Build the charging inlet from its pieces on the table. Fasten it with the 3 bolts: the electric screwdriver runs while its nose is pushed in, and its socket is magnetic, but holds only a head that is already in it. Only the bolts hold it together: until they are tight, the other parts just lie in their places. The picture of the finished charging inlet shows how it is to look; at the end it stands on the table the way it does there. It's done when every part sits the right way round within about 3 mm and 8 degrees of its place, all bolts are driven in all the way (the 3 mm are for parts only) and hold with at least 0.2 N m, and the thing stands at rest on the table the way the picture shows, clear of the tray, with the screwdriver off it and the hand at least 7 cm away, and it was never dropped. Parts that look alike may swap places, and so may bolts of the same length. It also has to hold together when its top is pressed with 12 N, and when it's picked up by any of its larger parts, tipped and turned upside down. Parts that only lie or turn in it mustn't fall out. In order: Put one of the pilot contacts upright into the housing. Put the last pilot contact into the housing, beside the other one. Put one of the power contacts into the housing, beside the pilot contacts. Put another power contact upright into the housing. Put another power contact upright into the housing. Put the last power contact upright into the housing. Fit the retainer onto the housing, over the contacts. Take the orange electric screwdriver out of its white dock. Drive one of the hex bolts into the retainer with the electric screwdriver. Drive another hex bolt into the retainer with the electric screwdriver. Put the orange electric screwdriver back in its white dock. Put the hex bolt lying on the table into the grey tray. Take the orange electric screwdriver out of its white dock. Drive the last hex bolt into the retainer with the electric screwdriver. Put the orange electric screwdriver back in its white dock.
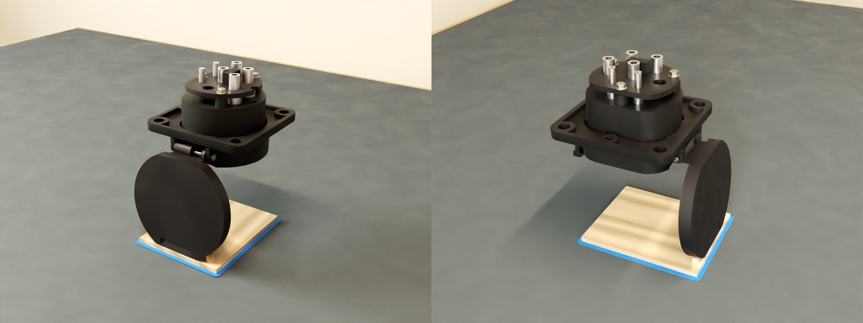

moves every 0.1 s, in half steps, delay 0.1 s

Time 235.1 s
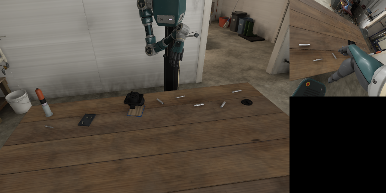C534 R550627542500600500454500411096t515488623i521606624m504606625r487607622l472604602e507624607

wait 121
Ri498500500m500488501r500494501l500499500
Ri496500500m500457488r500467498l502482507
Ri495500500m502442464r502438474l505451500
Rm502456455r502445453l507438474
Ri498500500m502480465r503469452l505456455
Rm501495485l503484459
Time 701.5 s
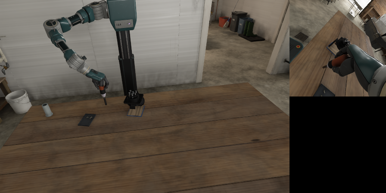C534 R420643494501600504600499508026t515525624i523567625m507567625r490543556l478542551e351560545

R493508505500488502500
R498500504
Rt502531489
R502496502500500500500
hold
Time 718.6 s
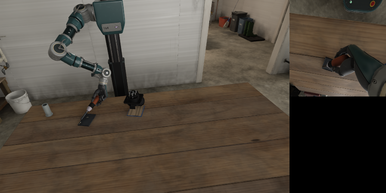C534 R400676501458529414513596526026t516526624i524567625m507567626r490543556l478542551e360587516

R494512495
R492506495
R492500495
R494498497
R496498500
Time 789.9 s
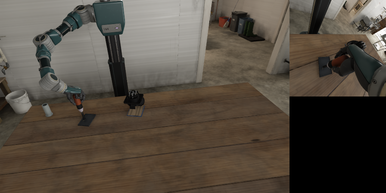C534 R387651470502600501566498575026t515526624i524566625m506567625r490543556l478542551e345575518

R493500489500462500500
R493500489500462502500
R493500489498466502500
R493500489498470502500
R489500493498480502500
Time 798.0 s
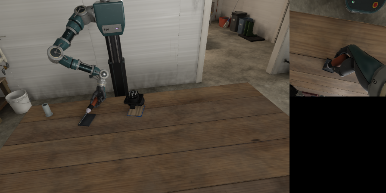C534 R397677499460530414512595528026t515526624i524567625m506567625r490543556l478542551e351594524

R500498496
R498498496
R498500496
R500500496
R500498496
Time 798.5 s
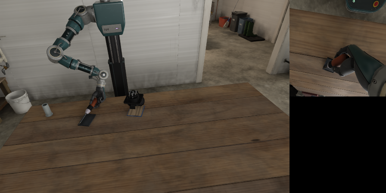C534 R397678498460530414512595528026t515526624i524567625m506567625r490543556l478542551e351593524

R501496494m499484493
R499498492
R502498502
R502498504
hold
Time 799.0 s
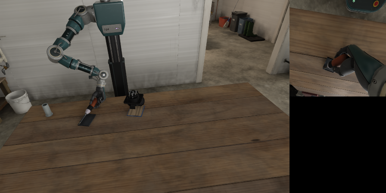C534 R397678498460530414512595528026t515526624i524567625m505567625r490543556l478542551e351593524

hold
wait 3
R500498502
R498500500
R498500496
R497498494
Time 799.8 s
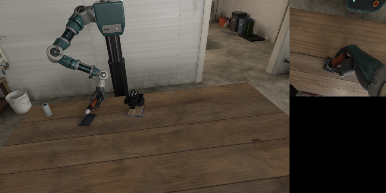C534 R397678498460530414512595528026t515526624i524567625m505567625r490543556l478542551e351593524

R497496490498502500500
R495498487
R497498488
hold
Rm501485494
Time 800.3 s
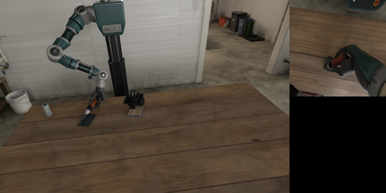C534 R396677497459530414513595527026t515526624i524567625m505567625r490543556l478542551e350593524

hold
hold
R499498494
R505496507i498484495m499484493
R510494519
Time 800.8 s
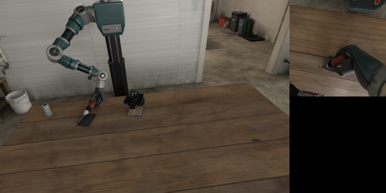C534 R396677496459530414513595527026t515527624i524567625m506567625r490543556l478542551e350593524

R510490521
R508484519t503528490
R507474513504500498500
R504464504508500497500
R501454492519500492500m501484494
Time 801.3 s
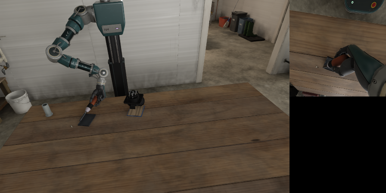C534 R397672499460533415514594530026t515527624i525567625m505567625r490543556l478542551e349591524

R498448484527500487500
R494444477532500485500i497484495
R492446475534500485500
R491450471536500483500
R489454467536500483500
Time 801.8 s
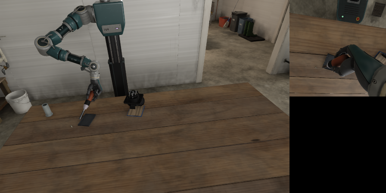C534 R396660494466561429525579556026t515526624i525567625m506567625r490543556l478542551e338576523

R486456462534500483500
R484456460534500483500
R484460458536502483500m499484493
R486464456536502483500
R484468454534500483500
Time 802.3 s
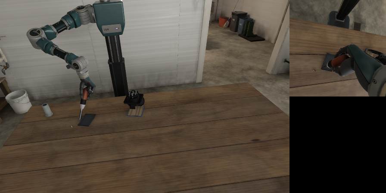C534 R392651484477585453536552577026t515526624i525567625m506567625r490543556l478542551e334566523

R484472454534500483500
R485476452534500483500
R485478452534500483500
R481482452534500483500e548506467
R481486452534500485500
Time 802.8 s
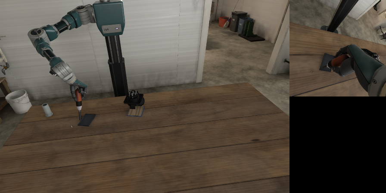C534 R387646471492598483542518589026t515526624i525567625m506567625r490543556l478542551e341566518

R486490460527500487500
R491494473519500492500
R493494487510500497500
hold
hold
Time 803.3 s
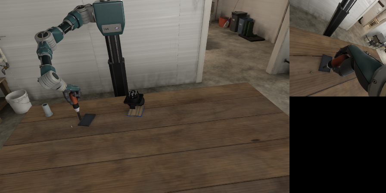C534 R385645465500600499542500591026t515526624i525567625m506567625r490543556l478542551e351569512

hold
R502498502
hold
hold
hold
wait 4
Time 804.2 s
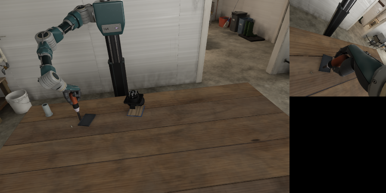C534 R385645465499600499543501591026t515526624i525567625m506567625r490543556l478542551e351569512

hold
hold
hold
hold
hold
hold
hold
hold
hold
hold
hold
hold
hold
hold
Ri497483494
hold
hold
Rm500485494
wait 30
Rt503529490
hold
hold
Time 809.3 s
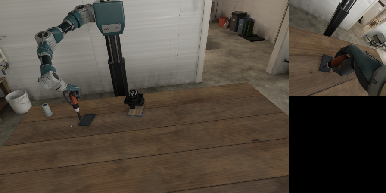C534 R385645465499600499543501591026t515526624i524567625m506567625r490543556l478542551e351569512

hold
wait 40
Rt504530489
hold
hold
hold
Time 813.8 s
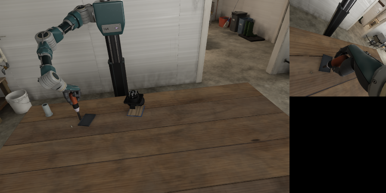C534 R385645465499600499543501591026t516526624i524567625m506566625r490543556l478542551e351569512

R502494504t502530489
R500488504
R493480507
R486470517500498500500
R475462526500494498500
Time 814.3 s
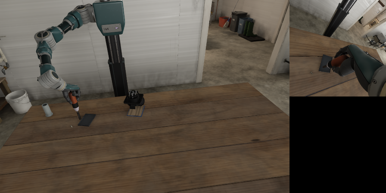C534 R384643466499600499542501591026t516526624i524567625m506566625r490543556l478542551e348567513

R464456535500490498500
R456454542500488500500
R451456545502486500500
R447456549502484500500e450472533
R447458553502484500500
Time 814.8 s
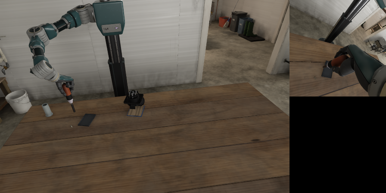C534 R373632475500600499533500594026t516526624i524567625m506566625r490543556l478542551e334561522

R446460557502484500500
R444462557502484500500
R447464553502486500500
R455468546502488500500
R466476535502490500500
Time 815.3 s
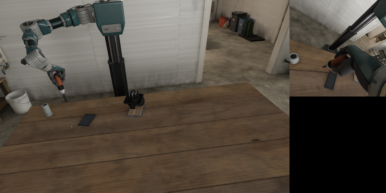C534 R358623489501600500519500598026t516526624i524567625m506566625r490543556l478542551e321556535

R477482526502492500500
R486488517
R495492510t502530489
hold
hold
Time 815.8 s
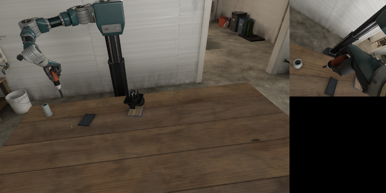C534 R353620494501600501515499599026t516526624i524567625m506566625r490543556l478542551e319555538

hold
hold
B500499500
B500493500
B500483500
B500473500
